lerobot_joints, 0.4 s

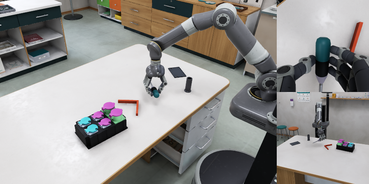R joints -24 39 -5 90 -5 65 -57, 595 235 93, -11 10 -99, 64 77 1, 30, tips 0 -28 175, 30 24 178, 0 24 178, -30 24 178. Torso joints 681. Base. Camera -129 1197 915, 55 -61 -57, -74 -67 1
{"j1.pos": -23.5, "j2.pos": 38.8, "j3.pos": -5.0, "j4.pos": 90.3, "j5.pos": -4.7, "j6.pos": 65.5, "j7.pos": -56.5, "grip.pos": 19, "thumb_x.pos": 0.0, "thumb_y.pos": -28.5, "thumb_z.pos": 175.4, "index_x.pos": 30.3, "index_y.pos": 24.4, "index_z.pos": 177.6, "middle_x.pos": 0.0, "middle_y.pos": 24.4, "middle_z.pos": 178.0, "ring_x.pos": -30.3, "ring_y.pos": 24.4, "ring_z.pos": 178.1, "t1.pos": 680.6, "forward.pos": 0.0, "left.pos": 0.0, "turn_left.pos": 0.0}

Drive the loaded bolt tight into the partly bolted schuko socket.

{"j1.pos": -21.5, "j2.pos": 40.6, "j3.pos": -1.2, "j4.pos": 80.3, "j5.pos": 1.7, "j6.pos": 80.4, "j7.pos": -51.9, "grip.pos": 10, "thumb_x.pos": 0.0, "thumb_y.pos": -4.8, "thumb_z.pos": 167.0, "index_x.pos": 30.3, "index_y.pos": 11.4, "index_z.pos": 172.6, "middle_x.pos": 0.0, "middle_y.pos": 10.0, "middle_z.pos": 173.1, "ring_x.pos": -30.3, "ring_y.pos": 9.0, "ring_z.pos": 173.1, "t1.pos": 680.8, "forward.pos": 0.0, "left.pos": 0.0, "turn_left.pos": 0.0}
